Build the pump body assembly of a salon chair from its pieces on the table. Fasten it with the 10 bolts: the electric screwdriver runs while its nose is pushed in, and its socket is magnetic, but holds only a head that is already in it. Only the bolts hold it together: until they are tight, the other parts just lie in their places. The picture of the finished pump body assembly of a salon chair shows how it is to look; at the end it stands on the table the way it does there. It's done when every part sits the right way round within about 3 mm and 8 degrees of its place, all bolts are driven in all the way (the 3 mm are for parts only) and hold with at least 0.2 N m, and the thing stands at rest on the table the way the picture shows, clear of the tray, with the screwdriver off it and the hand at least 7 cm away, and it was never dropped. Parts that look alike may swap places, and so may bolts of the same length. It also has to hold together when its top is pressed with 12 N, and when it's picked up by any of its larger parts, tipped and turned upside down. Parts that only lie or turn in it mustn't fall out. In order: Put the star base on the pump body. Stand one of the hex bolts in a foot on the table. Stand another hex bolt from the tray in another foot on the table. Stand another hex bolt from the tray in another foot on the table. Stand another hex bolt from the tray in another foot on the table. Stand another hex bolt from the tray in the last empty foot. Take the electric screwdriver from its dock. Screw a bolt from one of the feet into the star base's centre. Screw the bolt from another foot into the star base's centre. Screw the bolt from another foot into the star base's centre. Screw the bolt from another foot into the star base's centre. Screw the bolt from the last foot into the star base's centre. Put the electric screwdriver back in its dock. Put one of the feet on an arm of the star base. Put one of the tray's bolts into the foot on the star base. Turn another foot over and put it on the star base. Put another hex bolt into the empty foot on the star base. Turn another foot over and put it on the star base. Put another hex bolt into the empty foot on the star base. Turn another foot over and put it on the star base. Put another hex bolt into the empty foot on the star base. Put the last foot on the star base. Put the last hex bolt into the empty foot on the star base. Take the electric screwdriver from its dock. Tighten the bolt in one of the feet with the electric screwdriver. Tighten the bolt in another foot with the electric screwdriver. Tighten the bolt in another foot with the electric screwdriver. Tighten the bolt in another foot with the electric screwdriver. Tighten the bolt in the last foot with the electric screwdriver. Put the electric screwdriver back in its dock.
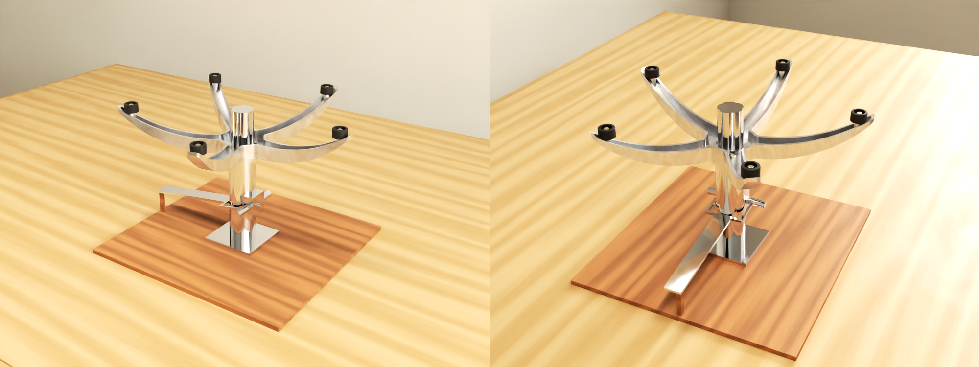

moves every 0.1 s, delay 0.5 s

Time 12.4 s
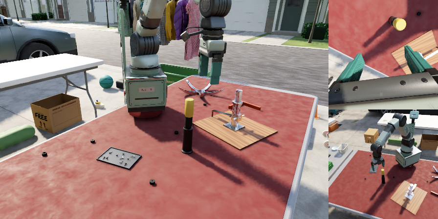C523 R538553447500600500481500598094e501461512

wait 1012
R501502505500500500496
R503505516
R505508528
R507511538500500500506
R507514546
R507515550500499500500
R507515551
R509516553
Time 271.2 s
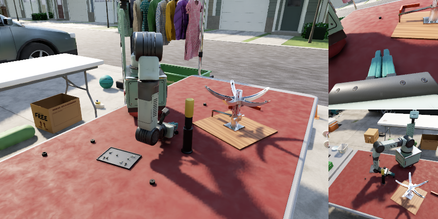C523 R514624500550525583586500448006e486529464

R501502499
R500503500
R500504500
R500503500
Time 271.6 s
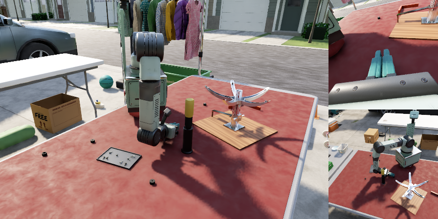C523 R516625499550525583586500448006e487529464

R500503500
R500503500
hold
R500502500
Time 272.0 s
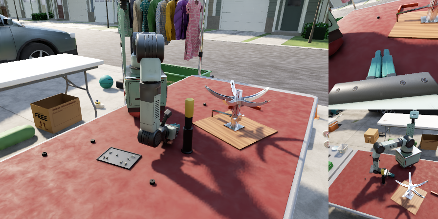C523 R516626499550525583586500448006e487530464

hold
hold
hold
hold
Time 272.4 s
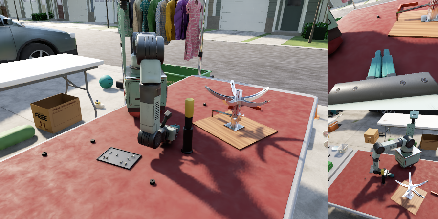C523 R516627499550525583586500448006e487532464

hold
hold
R500500500500500500515
R500500500500500500508
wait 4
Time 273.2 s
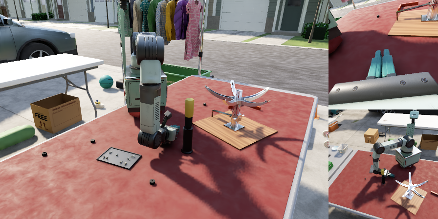C523 R516627499550525583586500448006e487532464

hold
hold
hold
hold
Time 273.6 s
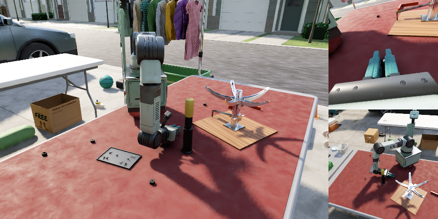C523 R516627499550525583586500448014e487532464

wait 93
R499497500
R499493500
R499490499500501501500
R499488497501502502500
R499489494501505504520
R498491491502508506500
R496494488503511508500
